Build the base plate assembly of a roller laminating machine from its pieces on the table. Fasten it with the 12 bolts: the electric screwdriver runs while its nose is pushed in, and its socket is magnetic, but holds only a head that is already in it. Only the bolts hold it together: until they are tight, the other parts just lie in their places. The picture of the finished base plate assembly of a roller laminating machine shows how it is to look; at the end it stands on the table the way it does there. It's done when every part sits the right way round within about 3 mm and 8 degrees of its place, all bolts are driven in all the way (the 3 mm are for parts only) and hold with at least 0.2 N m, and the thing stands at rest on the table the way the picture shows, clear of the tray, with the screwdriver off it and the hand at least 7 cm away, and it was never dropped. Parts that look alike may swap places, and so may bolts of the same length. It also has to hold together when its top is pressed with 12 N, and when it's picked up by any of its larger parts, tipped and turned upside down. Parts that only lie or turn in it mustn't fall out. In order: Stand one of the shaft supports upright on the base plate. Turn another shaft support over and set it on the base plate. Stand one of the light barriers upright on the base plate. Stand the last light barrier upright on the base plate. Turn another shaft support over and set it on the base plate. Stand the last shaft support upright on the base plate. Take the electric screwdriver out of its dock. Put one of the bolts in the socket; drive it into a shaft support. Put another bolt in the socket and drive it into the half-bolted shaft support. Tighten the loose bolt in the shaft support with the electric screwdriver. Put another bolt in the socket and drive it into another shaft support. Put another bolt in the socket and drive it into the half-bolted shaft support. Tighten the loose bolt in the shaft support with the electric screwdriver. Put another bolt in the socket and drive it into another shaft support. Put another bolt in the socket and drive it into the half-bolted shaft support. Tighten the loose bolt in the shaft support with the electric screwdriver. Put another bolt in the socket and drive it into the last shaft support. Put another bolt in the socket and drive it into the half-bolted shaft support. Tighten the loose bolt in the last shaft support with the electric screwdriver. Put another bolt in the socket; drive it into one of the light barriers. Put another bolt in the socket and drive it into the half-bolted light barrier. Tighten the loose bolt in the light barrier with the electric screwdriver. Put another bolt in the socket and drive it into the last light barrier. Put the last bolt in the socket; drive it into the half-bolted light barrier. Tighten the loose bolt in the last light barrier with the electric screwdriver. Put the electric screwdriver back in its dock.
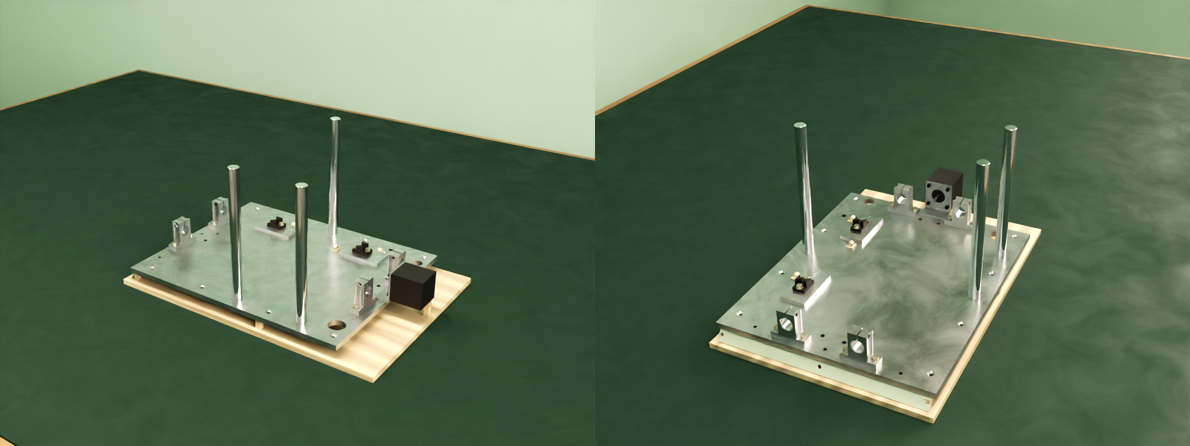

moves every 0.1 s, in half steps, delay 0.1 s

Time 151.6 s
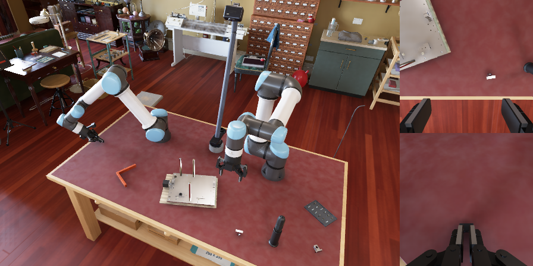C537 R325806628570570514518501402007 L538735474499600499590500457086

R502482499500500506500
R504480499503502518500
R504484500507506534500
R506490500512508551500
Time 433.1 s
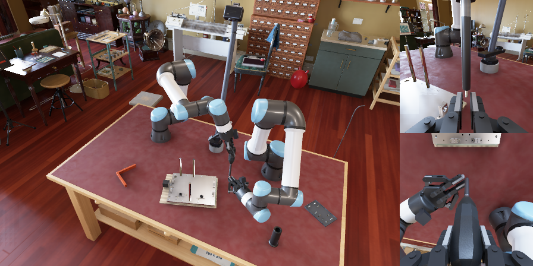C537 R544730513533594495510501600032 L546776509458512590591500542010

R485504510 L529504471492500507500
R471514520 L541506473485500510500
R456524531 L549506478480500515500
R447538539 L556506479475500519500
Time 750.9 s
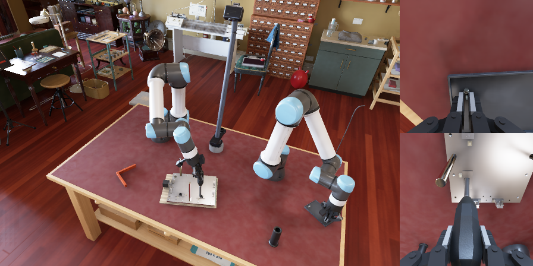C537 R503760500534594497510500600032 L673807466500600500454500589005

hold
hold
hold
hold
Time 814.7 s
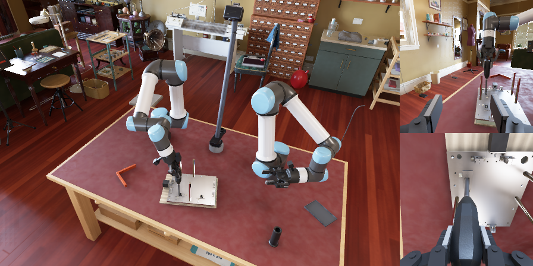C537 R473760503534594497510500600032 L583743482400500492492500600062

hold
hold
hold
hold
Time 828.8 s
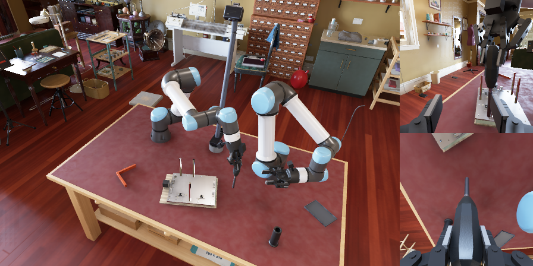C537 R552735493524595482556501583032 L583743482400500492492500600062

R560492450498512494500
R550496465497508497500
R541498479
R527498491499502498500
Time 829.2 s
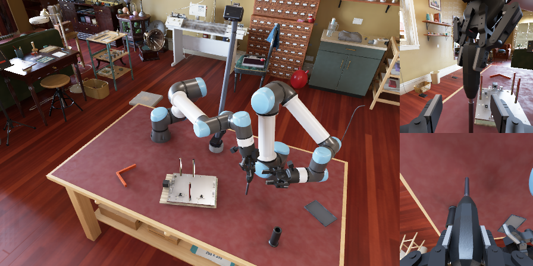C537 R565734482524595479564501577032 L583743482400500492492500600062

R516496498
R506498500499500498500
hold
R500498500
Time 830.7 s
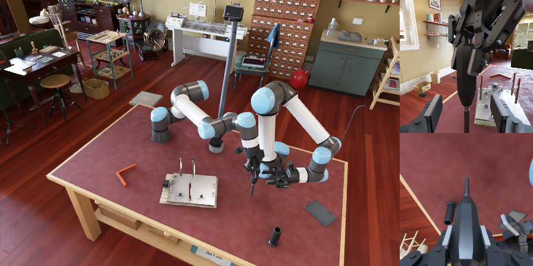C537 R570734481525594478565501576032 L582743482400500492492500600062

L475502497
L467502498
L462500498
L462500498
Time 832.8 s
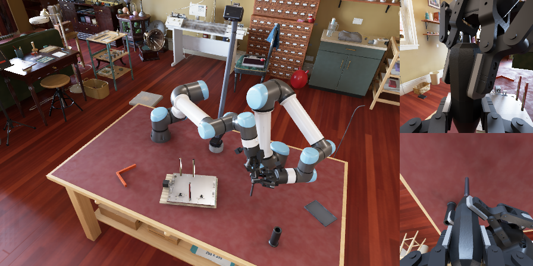C537 R570734481525594478565501576032 L568743481400500491491500600032

hold
hold
hold
hold
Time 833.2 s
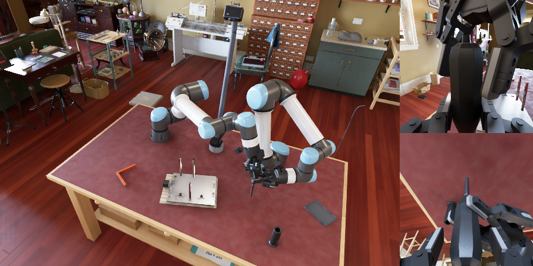C537 R570734481525594477565501576060 L568743481400500491491500600032

hold
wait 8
R500498500
R500490500
R500478500
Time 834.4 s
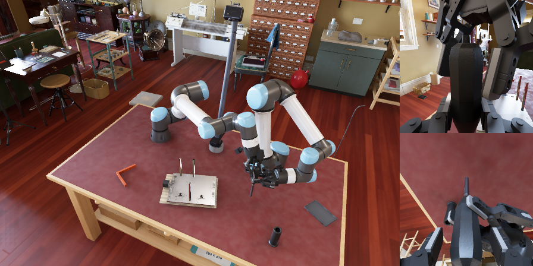C537 R570733481525594478565501576060 L568743481400500491491500600032

R500464500
R499450498
R496438500
R489430500 L501498497
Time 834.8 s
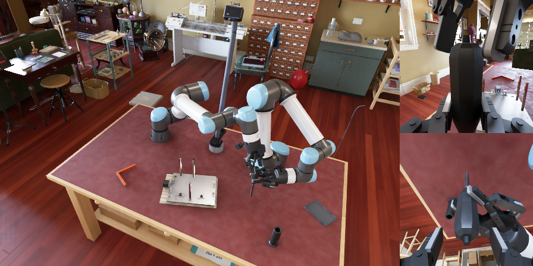C537 R569724481525594477565501576060 L568743481400500491491500600032

R475436497 L504496490
R459446495 L513496478500502500500
R442456495 L523494461500504500500
R431466495 L531492442500504500500
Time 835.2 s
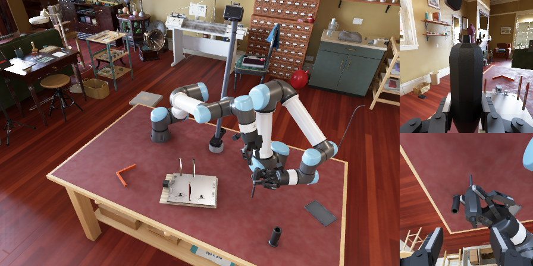C537 R563711480525594477565501576060 L570743478400501492492500600032

R432478493 L540490428500504500500
R444486495 L546490417501506502500
R460492497 L547492414499506503500
R478496498 L547494414499504503500
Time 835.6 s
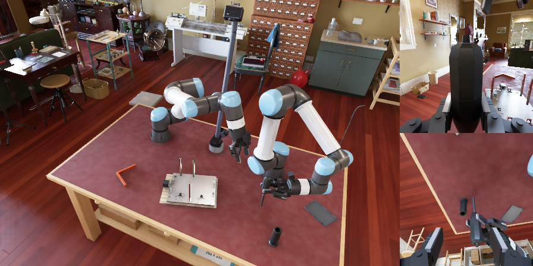C537 R549706479525594477565501576060 L579741461400501497497500600032

R491498499 L546494417501504502500
L545498419500504500500
L540504428500504500500
L531510442501502502500
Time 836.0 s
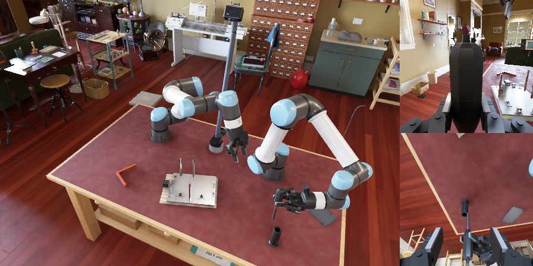C537 R547706479525594478565501576060 L589740443400502502502500600032

L522514459499502503500
L513516478
L506514489
L501510497
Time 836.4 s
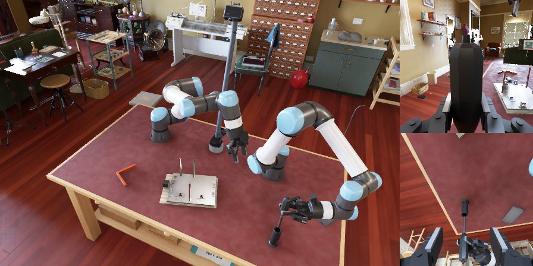C537 R547706479525594478565501576060 L593743435400501503503501600032

hold
hold
hold
hold
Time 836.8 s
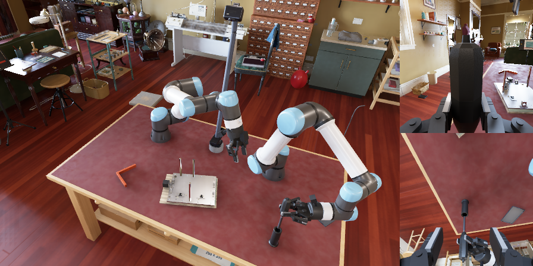C537 R547706479525594478565501576060 L593744435400501503503501600032

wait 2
L500500500
L500504500
L500510500
L500520500
L500530500
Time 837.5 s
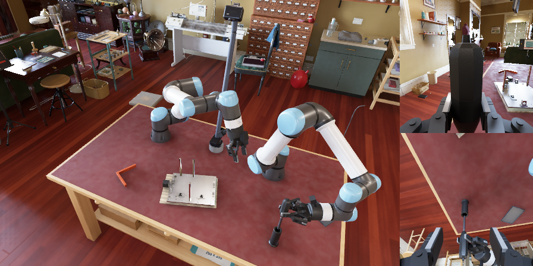C537 R547706479525594478565501576060 L593746435400501503503501600032

L500542500
L500552500
L500558500
L500558500502500499500
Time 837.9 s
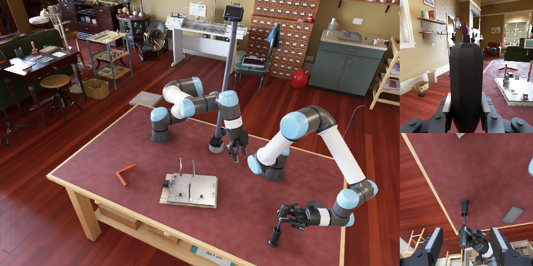C537 R547706479525594478565501576060 L593756435400500503503501600032

L500560500
L500558500
L500550500
L498538501
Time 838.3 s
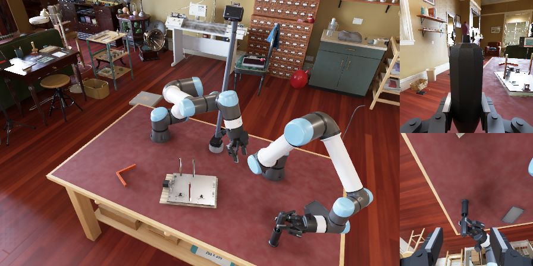C537 R547706479525594478565501576060 L593770435400500503503500600032

L498526501
L500518500
L500510500
L498506501
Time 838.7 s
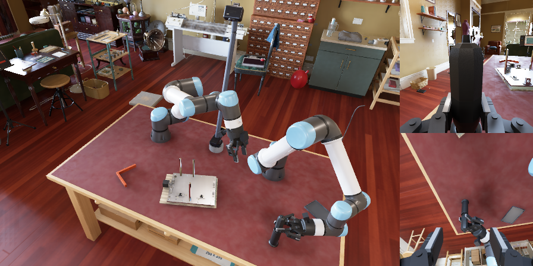C537 R547706479525594478565501576060 L594775435400501503503500600032

L498504501
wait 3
L498504501500500500528
hold
hold
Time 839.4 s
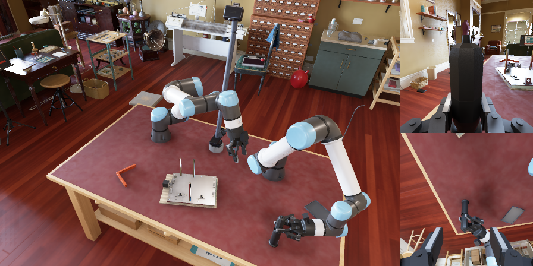C537 R547706479525594478565501576060 L594775435400501503503500600037

hold
hold
L504498500
L509496501
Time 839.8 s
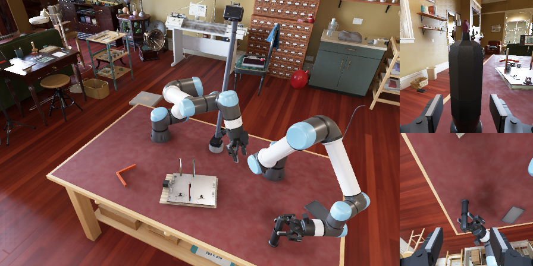C537 R547706479525594478565501576060 L593776435400501503503500600060

L520494501
L532490500
L542486498
L550484497
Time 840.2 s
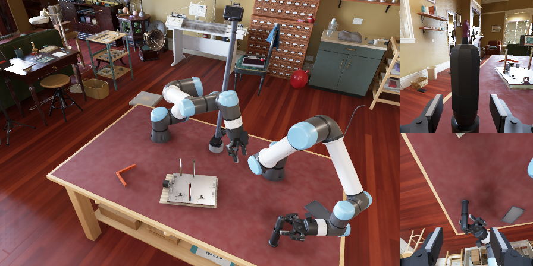C537 R547706479525594478565501576060 L598774435400501503503500600060

L549484498
L542486498
L532490498
L520494501
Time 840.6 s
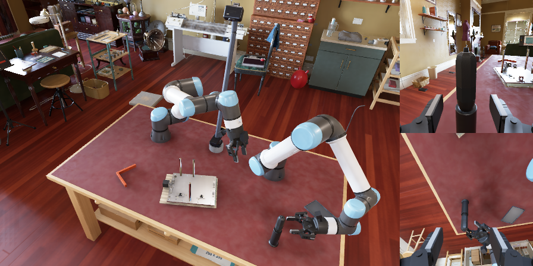C537 R547706479525594478565501576060 L608771434400501503503500600060

L511498500
hold
hold
hold
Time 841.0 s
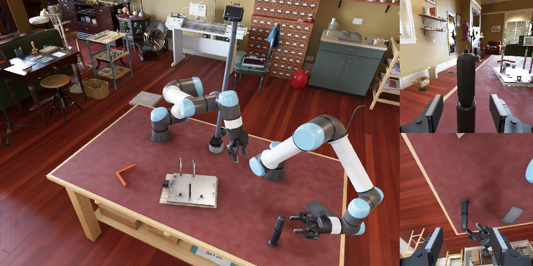C537 R547706479525594478565501576060 L611770434400501503503500600060

hold
hold
hold
hold
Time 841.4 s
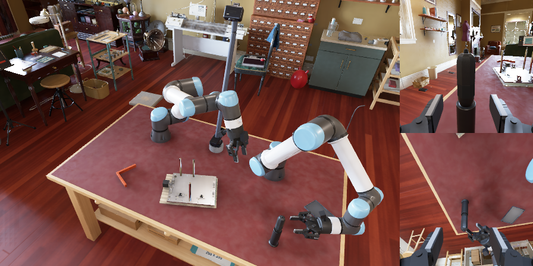C537 R547706479525594478565501576060 L611770434400501503503500600060

hold
hold
hold
hold
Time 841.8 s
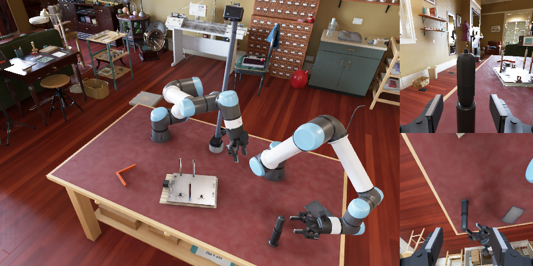C537 R547706479525594478565501576060 L611770434400501503503500600060

done
